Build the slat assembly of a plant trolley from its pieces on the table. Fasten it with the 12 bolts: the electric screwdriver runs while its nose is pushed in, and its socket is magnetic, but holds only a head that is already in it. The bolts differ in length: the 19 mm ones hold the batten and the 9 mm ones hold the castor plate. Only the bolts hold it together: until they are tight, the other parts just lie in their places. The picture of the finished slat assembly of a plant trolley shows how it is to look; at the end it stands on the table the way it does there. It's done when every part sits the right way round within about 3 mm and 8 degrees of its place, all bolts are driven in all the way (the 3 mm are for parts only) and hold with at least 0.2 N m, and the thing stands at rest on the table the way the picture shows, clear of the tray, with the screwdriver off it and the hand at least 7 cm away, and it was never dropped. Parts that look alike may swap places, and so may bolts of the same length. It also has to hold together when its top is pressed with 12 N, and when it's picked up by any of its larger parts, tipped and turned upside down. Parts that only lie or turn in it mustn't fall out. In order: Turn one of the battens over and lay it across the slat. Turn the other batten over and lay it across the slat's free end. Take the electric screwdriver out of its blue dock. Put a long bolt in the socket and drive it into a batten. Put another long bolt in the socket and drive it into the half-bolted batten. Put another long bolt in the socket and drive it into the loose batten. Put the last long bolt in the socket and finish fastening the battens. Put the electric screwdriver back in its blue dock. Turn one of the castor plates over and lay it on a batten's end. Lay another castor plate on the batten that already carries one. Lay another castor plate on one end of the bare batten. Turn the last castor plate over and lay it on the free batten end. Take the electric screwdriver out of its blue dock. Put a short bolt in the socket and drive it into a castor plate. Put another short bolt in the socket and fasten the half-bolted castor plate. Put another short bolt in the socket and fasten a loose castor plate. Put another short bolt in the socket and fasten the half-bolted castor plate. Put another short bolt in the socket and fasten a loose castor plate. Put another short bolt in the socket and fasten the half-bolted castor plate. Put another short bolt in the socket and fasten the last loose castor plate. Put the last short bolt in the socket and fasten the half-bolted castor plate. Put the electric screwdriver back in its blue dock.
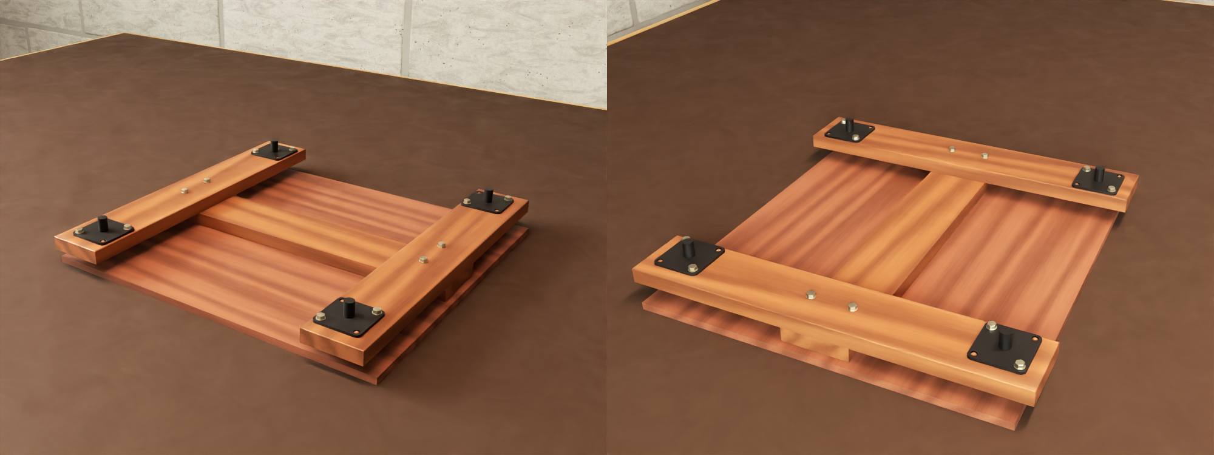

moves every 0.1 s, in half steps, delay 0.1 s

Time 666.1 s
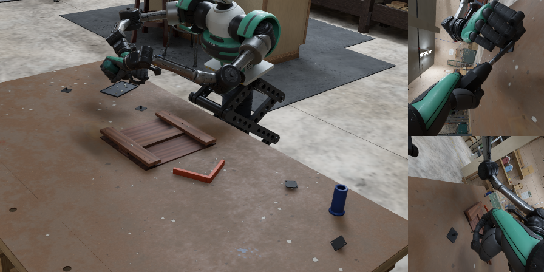C528 R445715761498589454588480456000t517540606i519553608m507545564r490542557l478541552e425680873 L417702734437577489542522412000t536435601i519465572m505467572r492472569l479473568e531694738

R502498501513518517500
R503498499513518517500
R503498499514518520500 Lr498487480
R503498499514518520500
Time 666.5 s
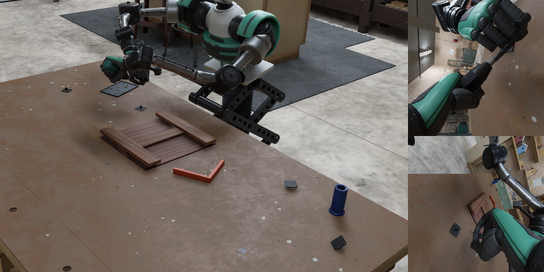C528 R444715761483591463584493445000t517540606i519553608m507545564r490542557l478541552e424673872 L417702735437577489543522412000t536435601i519465572m505467572r492472569l479473568e531694738

R502498501508512514500
R502498501498500499500
R499498502491488488500
R498498503488482481500t500503499
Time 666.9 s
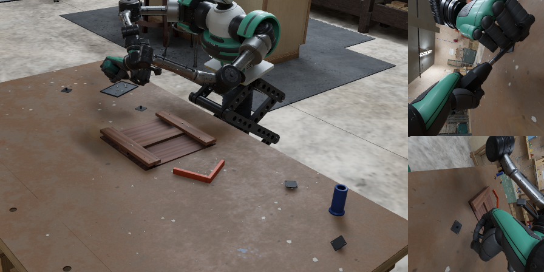C528 R444715761475591468580502440000t517540606i519552608m507545564r490542557l478541552e424669871 L418702734437577489543522412000t536435601i519465572m505467572r491472569l479473568e531694738

R498498503486482480500e501526514
R499500502486482480500
R499500502489484484500 Li503492481
hold
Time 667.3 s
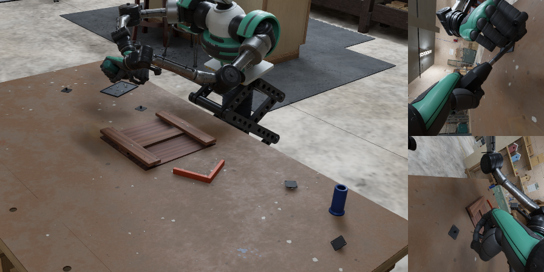C528 R444715761490591459586487450000t517540606i519553608m507545564r490542557l478541552e424675873 L417702735437577489543522412000t536435601i519465572m505467572r491472569l479473568e531694738

R502502501
R503502502
R504502505t501502499
R505504508
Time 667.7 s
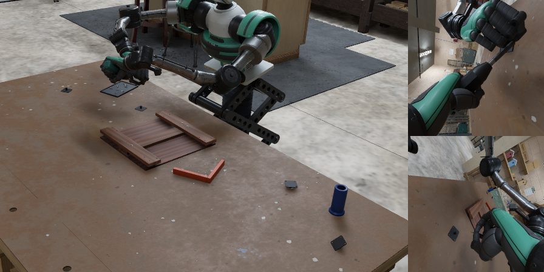C528 R445715761495590456587483454000t517540606i519553608m507545564r490542557l478541552e425677874 L417702734437577489543522412000t537435601i520465572m505467572r491472569l479473568e531695738

hold
R504504505 Li502493481
hold
Lt498496498
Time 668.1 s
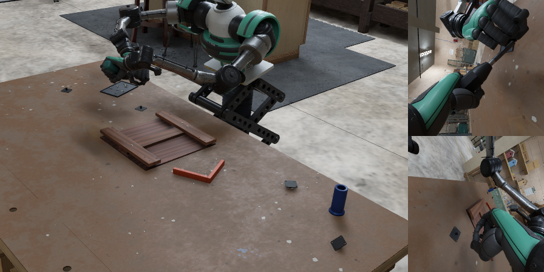C528 R445716762495590456587483454000t518540606i519553608m507545564r490542557l478541552e425677874 L417702734437577489543522412000t537435601i520465572m505467572r491472569l479473568e531695738

hold
hold
hold
hold
hold
Lt497495498
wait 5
Li501492481
Lt497495497
hold
hold
Lt497494497
hold
hold
hold
Lt497494496
hold
Li502493480
hold
hold
hold
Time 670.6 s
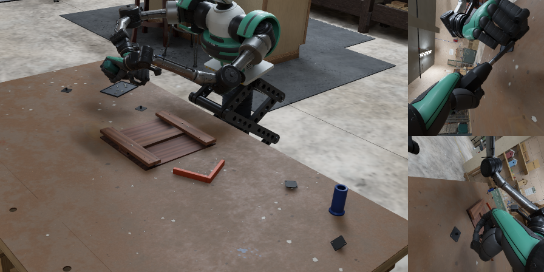C528 R445716762495590456587483454000t518540606i519553608m507545564r490542557l478541552e425678875 L417702734437577489542522412000t537435602i520465572m506467572r491472569l479473568e531695738

hold
hold
hold
Lt497495497
hold
Lr499486479
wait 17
Lr498487480
hold
hold
hold
hold
Lt498496498
hold
hold
hold
hold
hold
hold
Lt497495497
hold
hold
Li502492481
hold
hold
hold
hold
hold
hold
hold
hold
hold
hold
Lm500491482
hold
hold
Ll499489478
hold
hold
hold
hold
hold
Lt497496498
R504502505t500502500i500497498 L500490496
R510510515t500501500i500499500 L496480484499500497500
R510512522501504498500t500499500i500501500 L497472466494496499500
R498502522503516495500t500496500i499505500m500500502r500500502l500500502 L510474445485486502500
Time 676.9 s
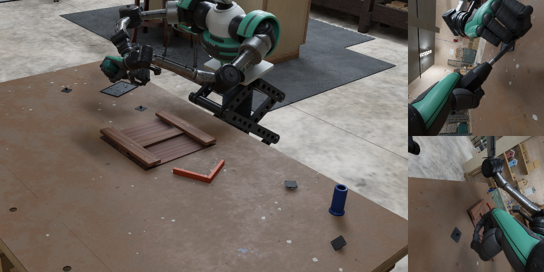C528 R446717762495590456587483454000t518540606i519553608m507545564r490542557l478541552e425678876 L417701734437577489543522412000t537435602i520465572m506467572r491472569l479473568e530693738

R483488520505530491500m500498504l500499504 L522478429475478503500
R472478520508542491500m500499503r500498506 L530482420470474503500
R466474522509548489500m500498505r500500504l501498503e500466539 L532480416467472504500
R463474522508550486500i500501500r500501504l501499503 L535478414466470505500
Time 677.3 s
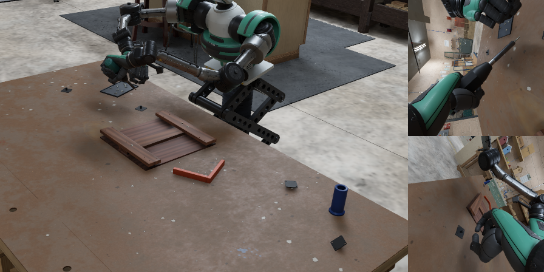C528 R443716768491592461575481437000t518537606i519557608m507543567r490541560l478540556e424676883 L420696718438572468554509416000t537435602i520465572m506467572r491472569l479473568e535691734

R462472521508550486500m500499504r500500502l501499503 L536474412466472505500m500491483
R462472524510550487500r500500502 L534474408467472504500
R462470524510548487500m500500502r500499501 L531476406467472504500
R462468521510548487500m500501502r500499501 L530478411466470505500
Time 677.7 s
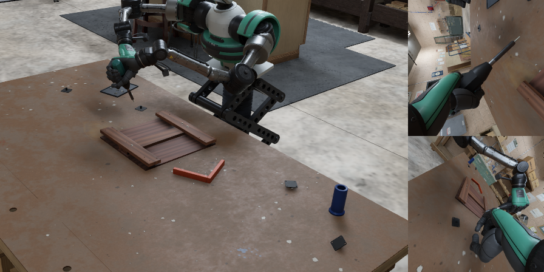C528 R435711772488595471546480413000t517536606i519558608m507542572r490541565l479539559e425669890 L428691698445558439570492429000t537435602i520465572m506467572r491472569l479473568e543690730

R462468521510550487500r500499501e502472515 L531478414466470505500t498495498
R462470521510550487500 L528478414468472507500e520494491
R462472521510550487500m499501501 L527480412468472507500
R457470521510550487500 L527480409466470505500l500488479
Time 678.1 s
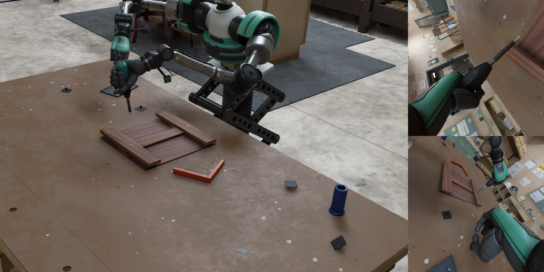C528 R427705777489598482511484402000t518536606i519558608m507543574r490540566l479539559e425664894 L434687678458538418584481449000t537435602i520465572m506467572r491472569l479473568e548689727

R459474522510550487500 L524490417469472505500
R459470522510550487500 L519498430475476503500
R461470523510550487500 L514510450482484503500t497495496
R463472522509548489500 L510524476490492501500l499489479
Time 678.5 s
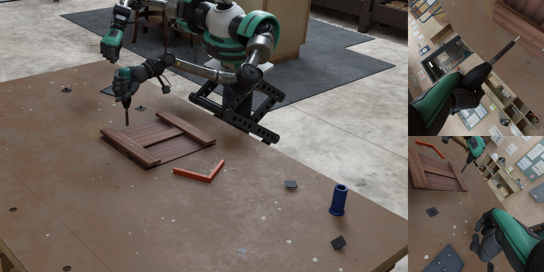C528 R419700781493599491478490403000t518536606i519558608m506543574r490540566l479539559e426661894 L439683661473519406592475469000t537435602i520465572m506467572r491472569l479472568e548689727

R469478521508540491500 L506528494
R477482514507530492500 L502516501
R485488510505520496500 Lt497495498
Lm499491483
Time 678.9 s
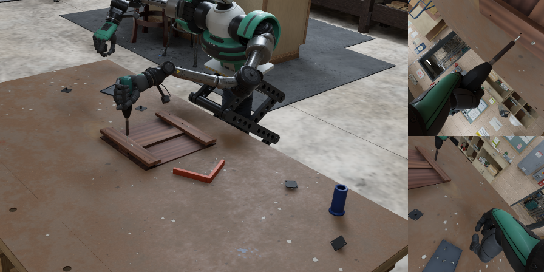C528 R411695786501600499446499416000t518536606i519558608m506543574r490540566l479539559e426658892 L441688656478512403593474475000t537434601i520465572m506467572r491472569l479472568e549692728

R500498504500502500500 L501498503504498500500r499486480
hold
Ll499489479
L502496501
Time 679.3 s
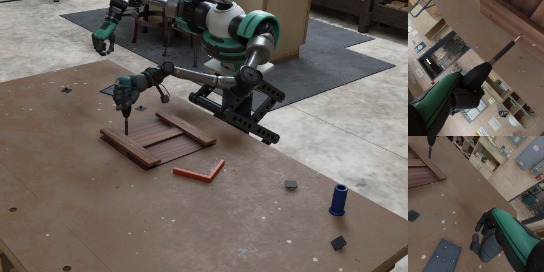C528 R410694787502600500443501418000t518536606i519558608m506543574r490540566l479539559e426658892 L441688656478513403594475476000t537435602i520465572m505467572r492472569l479472568e548692728

hold
hold
Lm500491483
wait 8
Lr498487480
hold
hold
hold
hold
hold
hold
hold
L500500500
L500504500
L500506500i502493480
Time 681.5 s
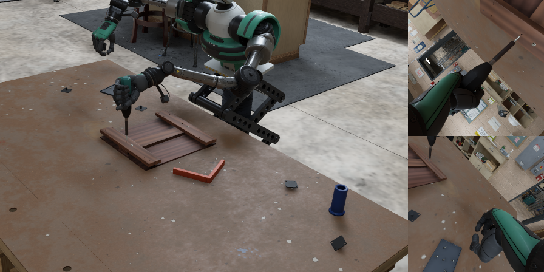C528 R410694787502600500443501418000t518536606i519558608m506543574r490540566l479539559e426658892 L441688656479513403594475476000t537435602i520465572m505467572r491472569l479473568e548692728

L502502501
hold
hold
L501498503
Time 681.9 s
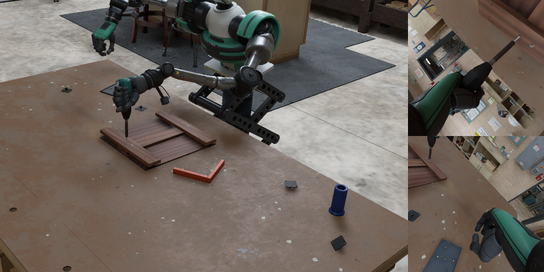C528 R410694787502600500443501418000t518536606i519558608m506543574r490540566l479539559e426658892 L441690656479513403594475476000t537435602i520465572m505467572r491472569l479473568e548692729

hold
hold
hold
hold
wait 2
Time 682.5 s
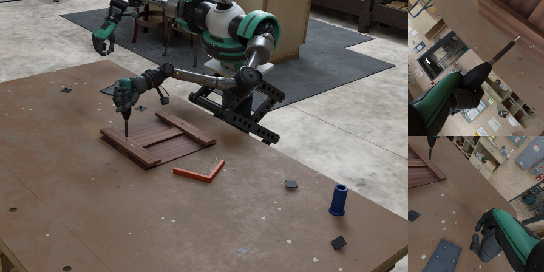C528 R410694787502600500443501418000t518536606i519558608m506543574r490540566l479539559e426658892 L441690656479513403594475476000t537435602i520465572m505467572r491472569l479473568e548692729

hold
hold
Ll499489480
hold
hold
hold
Lm500491483
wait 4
Li501492481
L501498503
L501502503
hold
hold
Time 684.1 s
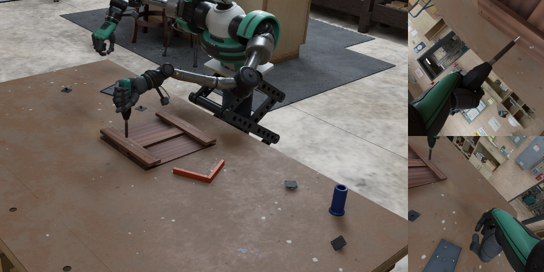C528 R410694787502600500443501418000t518536606i519558608m506543574r490540566l479539559e426658892 L441690656479513403594475476000t537435602i519465572m506467572r491472569l479472568e548693729

hold
hold
hold
hold
Li502493481
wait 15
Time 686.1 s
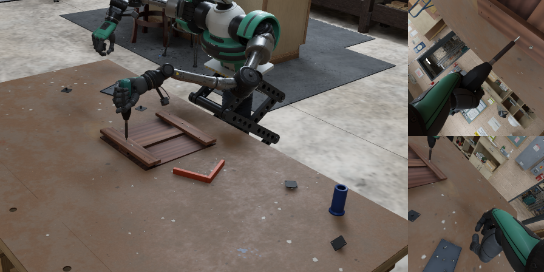C528 R410694787502600500443501418000t518536606i519558608m506543574r490540566l479539559e426658892 L441691656479513403594475476000t537435602i520465572m506467572r491472569l479472568e548693729

Lr499486480
L500502500
L500506500
L501510503
L501510503t497495497
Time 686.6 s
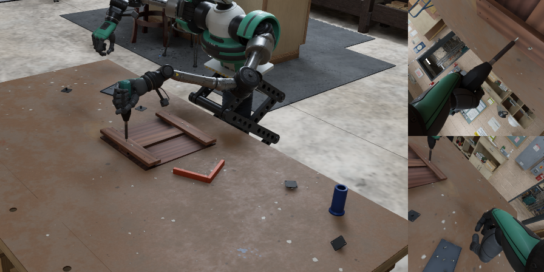C528 R410694787502600500443500418000t518536606i519558608m506543574r490540566l479539559e426658892 L441692656479513403594475476000t537435602i520465572m506467572r492472569l479472568e548693729

L502510501
L502508501
L502508501
hold
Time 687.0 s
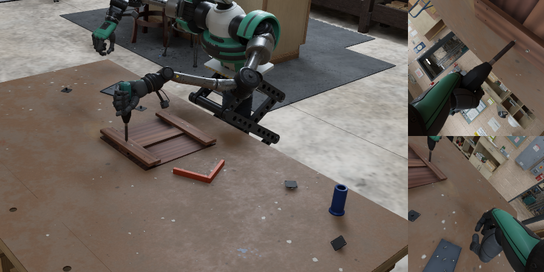C528 R410694787501600499443500418000t518536606i519558608m506543574r490540566l479539559e426658892 L441693656478513403594475476000t537435602i520465572m506467572r492472569l479473568e548694729

hold
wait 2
L501508503
hold
L500508500
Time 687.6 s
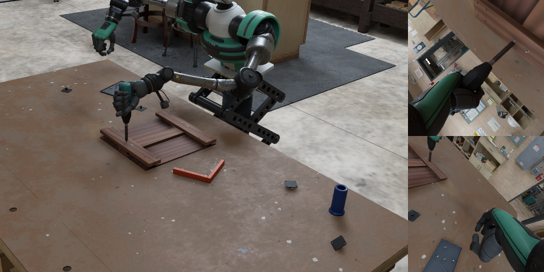C528 R410694787502600499443500418000t518536606i519558608m506543574r490540566l479539559e426658892 L441694656478513403594475476000t537435602i520465572m505467572r492472569l479473568e548694729

L500510500
Ll500488479
Lr498487480
L502510501
